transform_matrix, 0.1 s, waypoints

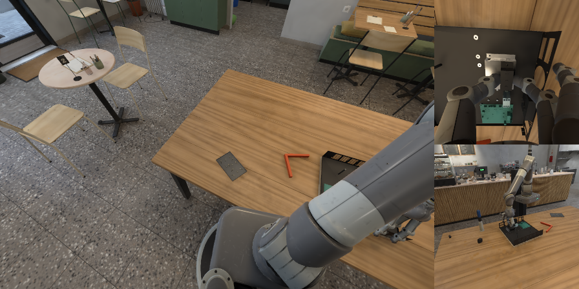R 301 -465 71, -3 0 -100, -99 16 3, 19, tips 0 -23 176, 30 95 176, 0 20 178, -30 94 176. Base. Head 12 56. Camera 10 171 798, 55 12 -83, 21 -98 0
matrix: -0.164 -0.986 -0.026 0.301 -0.986 0.164 0.004 -0.465 0.000 0.026 -1.000 0.071; gripper: 0.019; thumb: 0.000 -0.023 0.176; index: 0.030 0.095 0.176; middle: 0.000 0.020 0.178; ring: -0.030 0.094 0.176
base: 0.000 0.000 0.000
head: 0.209 0.977

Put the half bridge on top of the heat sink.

matrix: -0.155 -0.988 -0.017 0.301 -0.988 0.155 0.006 -0.465 -0.003 0.018 -1.000 0.071; gripper: 0.005; thumb: 0.000 -0.018 0.174; index: 0.030 0.094 0.176; middle: 0.000 0.011 0.175; ring: -0.030 0.095 0.176
base: 0.000 0.000 -0.001
head: 0.206 0.977
